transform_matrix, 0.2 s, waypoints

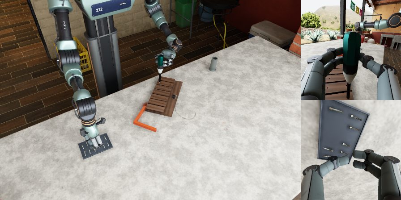R 589 -385 48, 11 -11 -99, 96 26 8, 6, tips 0 -12 130, 12 11 131, -12 11 131. L 353 167 170, 49 -87 8, -87 -50 1, 27, tips 0 23 145, 12 -21 146, -12 -21 146. Base. Camera 1252 -496 964, -59 39 -70, 55 84 0
right matrix: -0.250 0.962 0.113 0.589 0.959 0.262 -0.108 -0.385 -0.133 0.082 -0.988 0.048; gripper: 0.006; thumb: 0.000 -0.012 0.130; index: 0.012 0.011 0.131; middle: -0.012 0.011 0.131
left matrix: -0.031 -0.869 0.494 0.353 0.070 -0.495 -0.866 0.167 0.997 0.008 0.077 0.170; gripper: 0.027; thumb: 0.000 0.023 0.145; index: 0.012 -0.021 0.146; middle: -0.012 -0.021 0.146
base: 0.000 0.000 0.000

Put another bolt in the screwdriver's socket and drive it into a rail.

right matrix: -0.250 0.962 0.113 0.589 0.959 0.262 -0.108 -0.385 -0.134 0.081 -0.988 0.048; thumb: 0.000 -0.012 0.129; index: 0.012 0.011 0.130
left matrix: -0.027 -0.868 0.495 0.351 0.064 -0.496 -0.866 0.167 0.998 0.008 0.069 0.166; gripper: 0.012; thumb: 0.000 -0.004 0.133; index: 0.012 0.000 0.138; middle: -0.012 -0.001 0.139
